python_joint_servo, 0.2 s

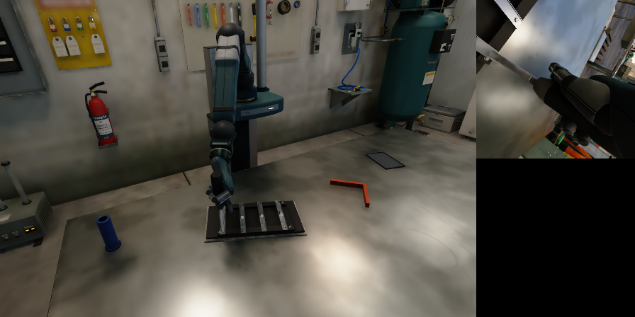R joints 32 50 92 -18 -87, 649 -411 158, 22 -85 -47, 87 39 -29, 0, tips 66 96 77, 21 32 73, 5 31 69. Torso joints 645. Base. Camera 1212 -543 600, -81 35 -47, 42 91 -5
arm.servo_j([0.564, 0.874, 1.598, -0.311, -1.510])
arm.gripper.move(0.000)
arm.move_thumb(0.066, 0.096, 0.077)
arm.move_index(0.021, 0.032, 0.073)
arm.move_middle(0.005, 0.031, 0.069)
torso.move(0.645)
base.move(0.000, 0.000, 0.000)

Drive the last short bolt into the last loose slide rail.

arm.servo_j([0.566, 0.880, 1.598, -0.320, -1.519])
arm.move_thumb(0.065, 0.095, 0.080)
arm.move_index(0.021, 0.033, 0.065)
arm.move_middle(0.005, 0.035, 0.059)
